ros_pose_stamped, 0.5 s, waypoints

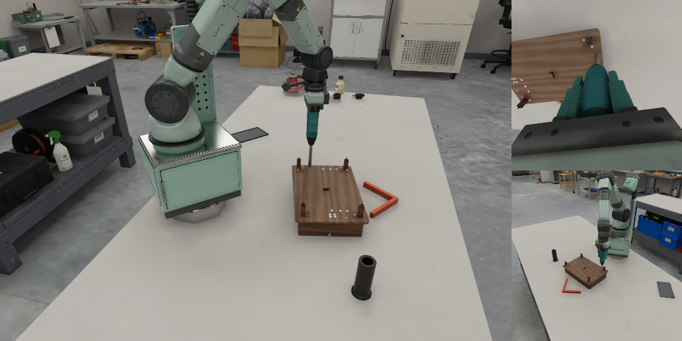R 68 398 222, 1 0 -100, -88 47 -1, 36. Camera 920 -245 697, -76 39 -52, 46 89 -2
pose: {position: {x: 0.0685, y: 0.3984, z: 0.2224}, orientation: {x: -0.513, y: 0.858, z: -0.005, w: 0.005}}
gripper: {position: 0.0364}

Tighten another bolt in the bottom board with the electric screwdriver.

pose: {position: {x: 0.0690, y: 0.3971, z: 0.2167}, orientation: {x: -0.513, y: 0.858, z: -0.008, w: 0.007}}
gripper: {position: 0.0000}
